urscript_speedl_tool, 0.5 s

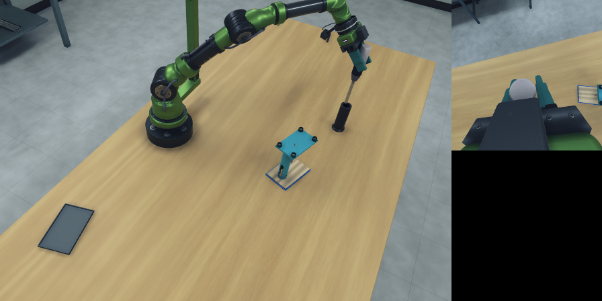R 474 663 1007, 56 76 -33, -53 2 -85, 37. Camera 1724, 3 74 68, 100 -4 0

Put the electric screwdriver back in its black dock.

speedl(in_tool([-0.012, -0.023, 0.022, 0.02, -0.02, -0.03]), a=5)
rq_move(181)
